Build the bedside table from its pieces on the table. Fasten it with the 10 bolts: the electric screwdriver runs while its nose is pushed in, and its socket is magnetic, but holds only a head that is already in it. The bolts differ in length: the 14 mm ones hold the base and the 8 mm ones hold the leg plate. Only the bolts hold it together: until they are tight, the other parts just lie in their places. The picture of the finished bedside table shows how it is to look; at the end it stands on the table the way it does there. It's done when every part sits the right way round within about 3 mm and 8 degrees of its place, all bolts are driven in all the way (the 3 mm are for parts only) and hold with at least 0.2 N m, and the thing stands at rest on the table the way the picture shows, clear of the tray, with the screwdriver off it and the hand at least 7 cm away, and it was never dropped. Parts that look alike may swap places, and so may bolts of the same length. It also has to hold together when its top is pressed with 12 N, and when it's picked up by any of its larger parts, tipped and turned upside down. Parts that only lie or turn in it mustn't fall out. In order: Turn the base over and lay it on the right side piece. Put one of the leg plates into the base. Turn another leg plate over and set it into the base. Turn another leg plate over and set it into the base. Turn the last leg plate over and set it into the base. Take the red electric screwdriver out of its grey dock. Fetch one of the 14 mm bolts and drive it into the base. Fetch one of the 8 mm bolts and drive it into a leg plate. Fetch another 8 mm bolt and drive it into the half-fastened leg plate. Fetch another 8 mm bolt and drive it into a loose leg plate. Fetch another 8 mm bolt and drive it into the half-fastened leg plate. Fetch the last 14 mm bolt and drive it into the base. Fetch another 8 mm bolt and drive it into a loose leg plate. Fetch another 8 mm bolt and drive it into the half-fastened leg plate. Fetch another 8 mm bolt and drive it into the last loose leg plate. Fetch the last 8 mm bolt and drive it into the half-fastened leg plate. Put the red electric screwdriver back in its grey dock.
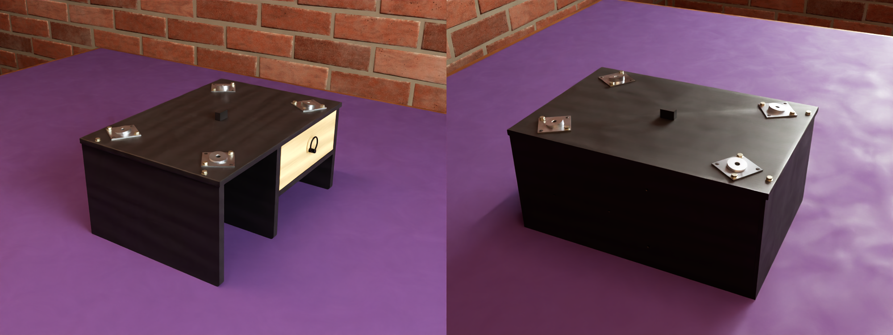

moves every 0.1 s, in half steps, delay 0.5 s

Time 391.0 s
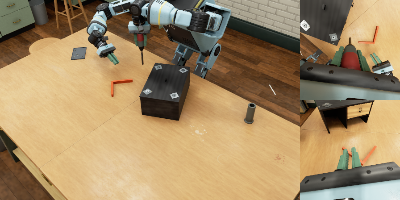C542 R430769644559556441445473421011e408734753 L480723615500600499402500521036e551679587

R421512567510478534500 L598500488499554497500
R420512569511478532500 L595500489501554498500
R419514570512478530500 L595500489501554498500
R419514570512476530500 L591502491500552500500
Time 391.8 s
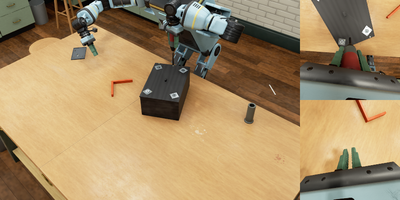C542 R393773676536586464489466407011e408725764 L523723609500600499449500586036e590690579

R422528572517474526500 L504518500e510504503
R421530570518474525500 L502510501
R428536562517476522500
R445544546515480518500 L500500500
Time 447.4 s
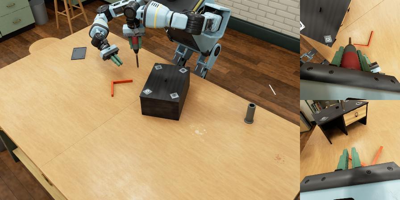C542 R436769640562547437430496428011e408736753 L471723606500600500401500512036e547683587

R422504572518496520500 L572496429500554500500
R424508573517496522500 L573498427501554498500
R427508573516496521500 L572498429501552498500
R426508574517496519500 L570502432500552500500e560516496
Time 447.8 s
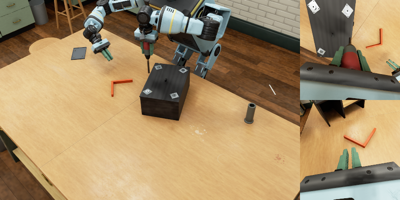C542 R419770657554563444432493427011e408729763 L487723590500600500414500550036e563687580

R426508574517496519500 L567506438500550500500
R425510576518496520500e503482518 L554510448498540499500
R424510578517496522500 L536518463498526499500e531516499
R426512577517496519500 L518520481500514500500
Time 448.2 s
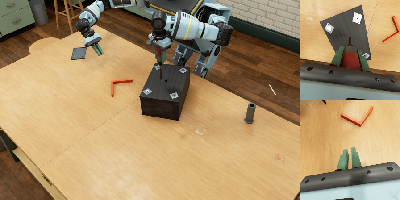C542 R402771673544577455436493424011e409725769 L504723574500600500441500581036e578692577

R426514577517496519500 L506520494
R428520578518496520500 L500518500
R427518576518496520500 L498506499
R427522576517496519500
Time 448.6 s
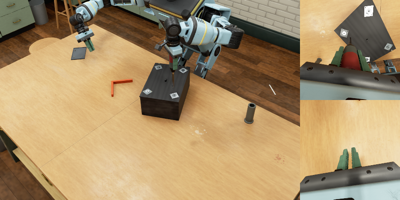C542 R385773690533588466439493421011e410721773 L517725561501600500470500595036e588697577

R428526574517496519500 L500500500
R430530570519496518500
R432534564519496518500
R440538555516496516500
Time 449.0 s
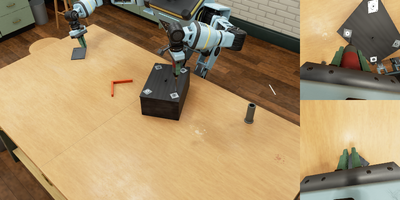C542 R369776707520596479442494419011e410720775 L518729560500600500474500597036e589698577

R455540541511498513500
R474534524507498509500
R489522510
R497512501
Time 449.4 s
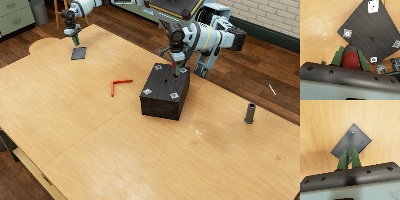C542 R353782723508599492445498416011e410721774 L518730560500600500474500597036e589698577

hold
hold
hold
hold
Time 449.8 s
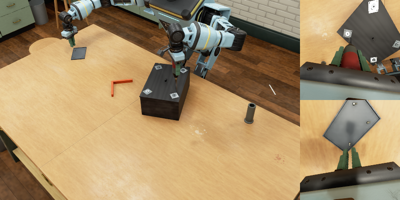C542 R345790731500600500447500415011e409723772 L518730560500600500474500597036e589698577

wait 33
R500502500
R503504499
R508508495500498500500 L498498499
R514512492
R515516490500496500500 L498500499
R513518489 L500504500
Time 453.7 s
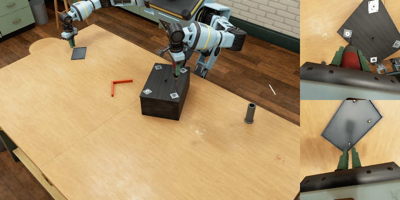C542 R345791731500600500447500415011e409724772 L518730560500600500474500597036e589698577

R510518492500498500500 L500506500
R508514495 L501506498
R504512498 L501504498
R500510500 L502504501
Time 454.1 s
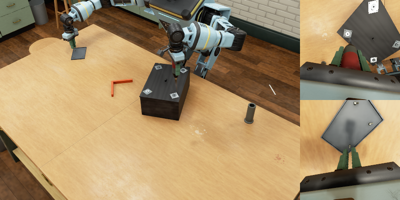C542 R347793730500600500448500414011e410724773 L518730559500600500474500597036e589698577

R500506500 L502504501
R500504500
L500504500
hold
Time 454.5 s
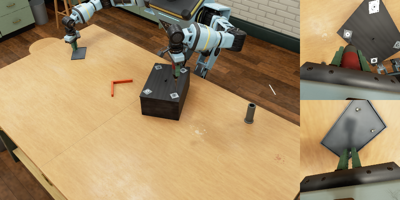C542 R349796728500600500450500414011e410725772 L518731559500600500474500597036e589699577

R501500498500498500489
hold
R500500500500500500500
hold
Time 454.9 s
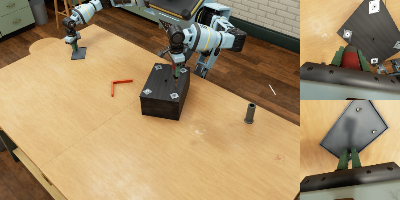C542 R349798728500600500449500414011e410726772 L518732559500600500474500597036e590699577

hold
hold
R500498500
R500496500
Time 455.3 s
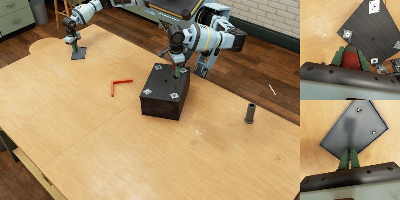C542 R349798728500600500450500413006e410726772 L518732559500600500474500597036e589699577

R503494499
R508490498
R512488495
R517492494
R522500494
R516508496
R507510500
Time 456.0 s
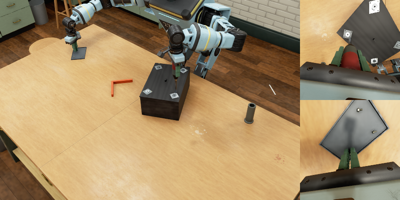C542 R349797728500600500450500413006e410725773 L518732559500600500474500597036e589699577

R503510499
R500508500
hold
hold
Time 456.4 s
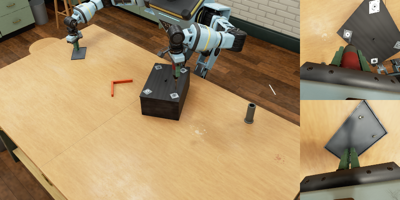C542 R353796727499600500450500413006e411725776 L518732559500600500474500597036e589699577

R498500499
hold
hold
hold
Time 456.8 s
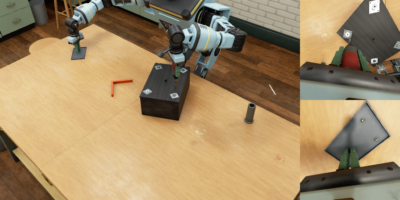C542 R354798727500600500450500413006e411725776 L518732559500600500474500597036e589699577

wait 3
R500500500500500500514
R500500500500500500504
hold
L500504500
L500506500
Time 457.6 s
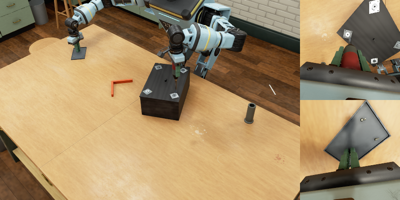C542 R353798727500600500450500413006e411725775 L518732559500600500474500597036e589699577

L500508500
L500510500
hold
L500508500
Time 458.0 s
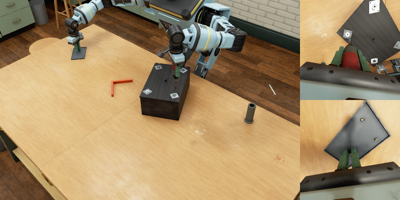C542 R353798727500600500450500413010e411725775 L518732559500600500474500597036e589699577

L500508500
hold
hold
L500508500
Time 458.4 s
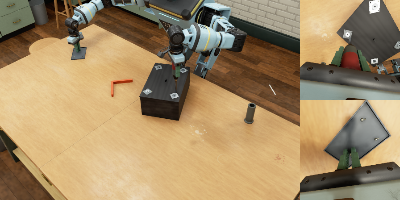C542 R353798727500600500450500413010e411725775 L518732559500600500474500597036e589699577

L500510500
hold
hold
L498508499
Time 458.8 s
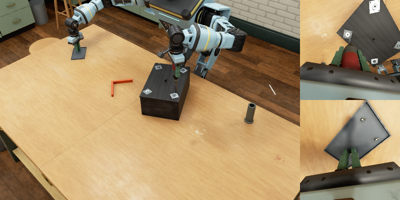C542 R353798727500600500450500413010e411725775 L518732559500600499474501597036e590699577

hold
L500510500
hold
hold
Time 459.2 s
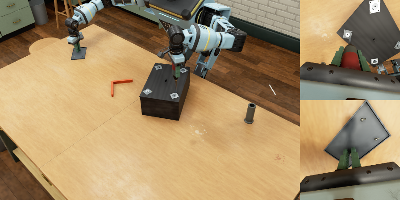C542 R353798727500600500450500413010e411725775 L518733559500600499474501597036e590699577

hold
hold
hold
hold
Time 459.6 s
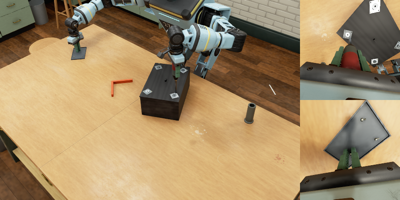C542 R353798727500600500450500413010e411725775 L518733559500600499474501597036e590699577

hold
hold
hold
hold
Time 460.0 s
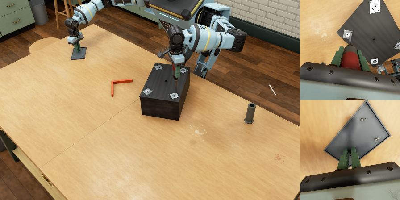C542 R353798727500600500450500413010e411725775 L518733559500600499474501597036e590699577

hold
hold
L498504499
L497500501500502500500
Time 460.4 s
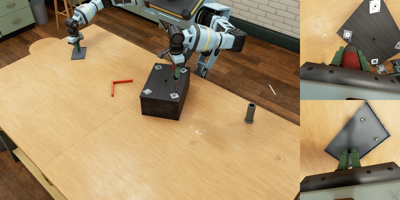C542 R353798727500600500450500413010e411725775 L518733559500600500474501597036e590699577

L499498502
L500500500
hold
hold
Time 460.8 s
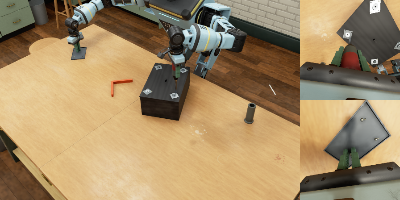C542 R353798727500600500450500413010e411725775 L518733559500600500473500596036e589699577

hold
hold
hold
hold
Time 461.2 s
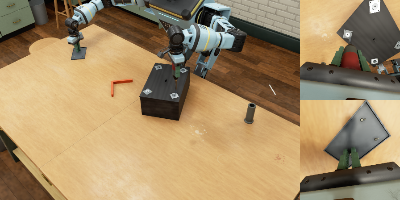C542 R353798727500600500450500413010e411725776 L518732559500600500474500597036e589699577

hold
L500498500
R496500502 L500492500
R493500503 L500482500
R490500506 L499464502
R486500508 L493456508500502500500
R486502508 L482462519500506500500
R489502507 L465474532498510499500
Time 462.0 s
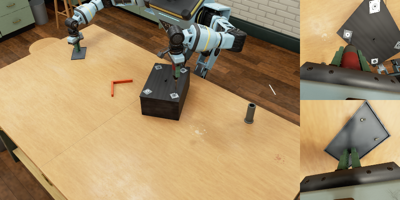C542 R353798727500600500450500413010e411725775 L518732559500600500474500597036e589699577

R491502507 L447484550500516500500e459478503
R492502505e498494496 L434492563500520500500
L428496571500522500500e444470509
R496502502500500500490 L426498574500522500500
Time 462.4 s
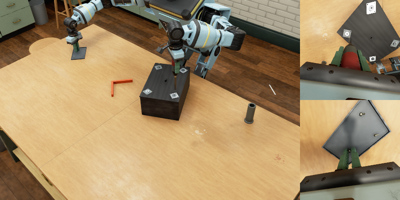C542 R350798728500600500450500413010e410726774 L516725561500600500476500597036e586696577

L427500576500522500500e435478512
L427502576502522501500
L428496574502522501500
L427494573500522500500
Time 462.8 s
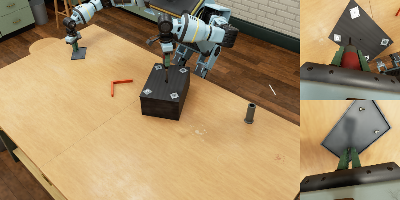C542 R349798729500600500450500413010e410725773 L503723574500600500490500599036e575691578

L428492574499522502500
L429492572499522502500e427484533
L429492572500522500500
L432496567500520500500
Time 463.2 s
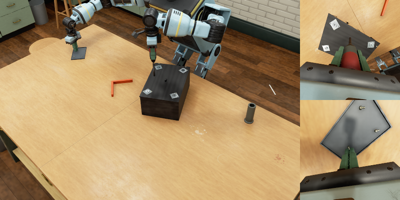C542 R349798729500600500450500413002e410725773 L487723590500600500507500600036e560687581

L443506557500518500500
L458512540502514501500
L477516523501508503500
L489516510
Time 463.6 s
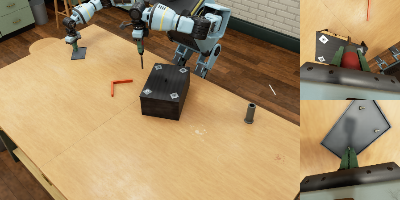C542 R349798729500600500450500413002e410725773 L471722606501600499524500597036e543685588

L496510502
hold
hold
hold
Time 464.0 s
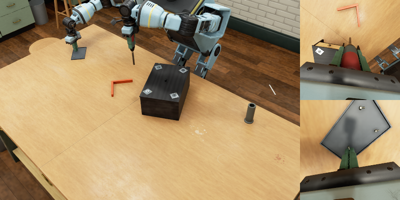C542 R349798729500600500450500413002e410725773 L461724616500600500534500594036e533686594

hold
L500500500
hold
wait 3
R500496500
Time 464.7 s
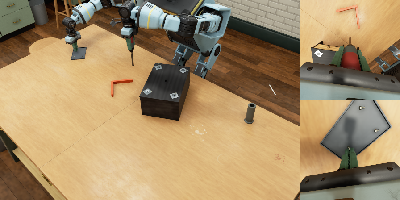C542 R349798729500600500450500413002e410725773 L461726616500600500534501594036e533686594

R502490501
R509476493498502499500
R519464483496502495500
R536462463492502490500
R553466446487504487500
R565472434484504484500
R571476428482504480500
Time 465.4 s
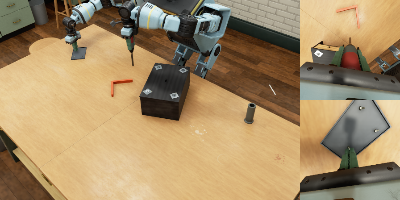C542 R349797729500600500450500413002e410724774 L461726616500600500534501594036e533686594

R574482423482504480500
R575488421482504480500
R576492419482506480500
R576496422483506481500e495504488
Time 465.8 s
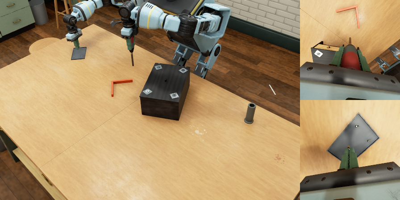C542 R358789720507599492448497415002e411722776 L461726616500600500534501594036e533686594

R578496423483504481500
R580492424482504480500
R580496424483504478500 L500496500
R576498422482504480500
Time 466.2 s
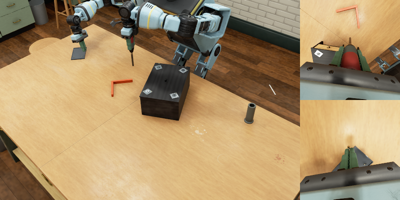C542 R375785703521595479444494417002e410724775 L461726616500600500534501594036e533686594

R575500421483504481500
R574500426484504479500e496516472
R573498424483504478500
R571498423483504481500
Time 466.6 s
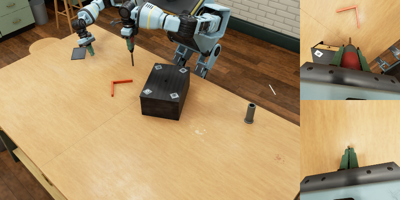C542 R392784686534588466440492420002e409726771 L461726616500600500534501594036e532687594

R571498423483504481500
R573496424484504479500
R573494424484504479500
R574492426484504479500e503528455
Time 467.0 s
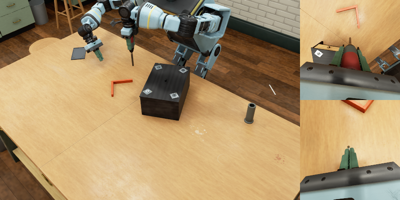C542 R409784669546577455437492423002e408730765 L461726616500600500534501594036e533686594

R574490426484504479500
R574484426484502479500
R573482427484502479500
R571482428484504479500
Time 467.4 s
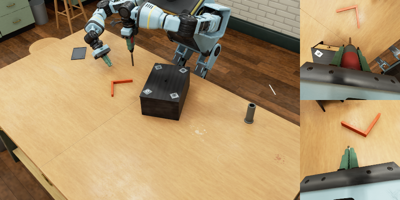C542 R425783652555563445433493426002e409737756 L461726616500600500534501594036e533686594

R570476430484504479500
R566468432484502479500e519528444
R553464446489500484500
R535462460491502488500
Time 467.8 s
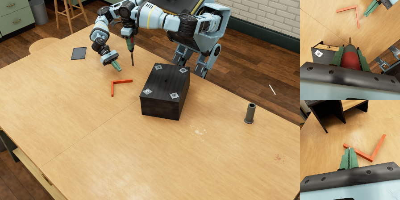C542 R441780635563547438431496428002e410745744 L461726616500600500534501594036e533686594

R520468477
R509480493
R503490499
hold
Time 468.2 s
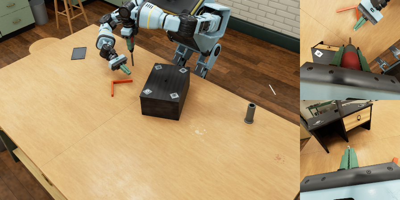C542 R456774620568529432430499429002e414751733 L461726616500600500534501594036e533686594

hold
hold
hold
hold
